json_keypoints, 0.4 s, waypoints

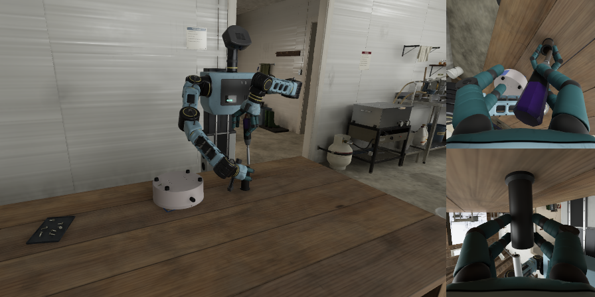R 451 -126 841, -49 76 -43, -85 -52 4, 29, tips 18 -20 130, 19 24 130, -19 26 131, -19 -20 131. L 422 -139 1050, -24 -25 -94, 82 47 -33, 49, tips 21 32 131, 19 -34 131, -19 -34 131, -19 40 131. Base. Camera 1413 -734 1320, -85 43 -30, 45 89 2
{"right": {"points": [509.0, -217.1, 892.7, 471.4, -113.0, 840.3, 430.0, -138.4, 842.1], "thumb": [18.2, -20.5, 129.8], "index": [18.6, 24.4, 130.4], "middle": [-18.6, 26.1, 131.0], "ring": [-18.6, -20.4, 130.6]}, "left": {"points": [450.6, -108.7, 1162.4, 450.3, -122.1, 1038.2, 393.6, -155.0, 1061.3], "thumb": [20.6, 32.0, 131.2], "index": [18.6, -33.7, 130.8], "middle": [-18.6, -33.6, 130.9], "ring": [-18.6, 40.3, 131.3]}, "base": [0.0, 0.0, 0.000]}

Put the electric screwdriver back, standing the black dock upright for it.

{"right": {"points": [508.1, -217.5, 892.7, 463.6, -117.5, 840.8, 434.9, -135.1, 842.4], "thumb": [18.5, 1.6, 120.8], "index": [19.6, -5.6, 117.4], "middle": [-17.6, -9.9, 113.0], "ring": [-17.6, 10.6, 115.6]}, "left": {"points": [453.9, -94.1, 1154.6, 449.3, -115.9, 1031.3, 391.9, -148.5, 1060.3], "thumb": [18.9, 33.5, 130.5], "index": [18.6, -33.5, 130.9], "middle": [-18.6, -33.5, 131.0], "ring": [-18.6, 33.8, 131.0]}, "base": [-0.1, 0.1, 0.000]}
